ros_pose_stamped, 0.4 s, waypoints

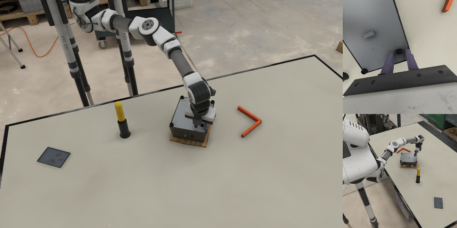R 831 333 103, -16 14 -98, 65 76 0, 31. Base. Camera 1526 21 954, -67 18 -72, 30 95 -4
pose: {position: {x: 0.8307, y: 0.3326, z: 0.1035}, orientation: {x: -0.342, y: -0.934, z: -0.037, w: 0.099}}
gripper: {position: 0.0307}
base: {forward: 0.0000, left: 0.0000, turn_left: 0.000}

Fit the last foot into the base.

pose: {position: {x: 0.8307, y: 0.3325, z: 0.1034}, orientation: {x: -0.342, y: -0.934, z: -0.035, w: 0.096}}
gripper: {position: 0.0000}
base: {forward: 0.0000, left: -0.0002, turn_left: 0.000}
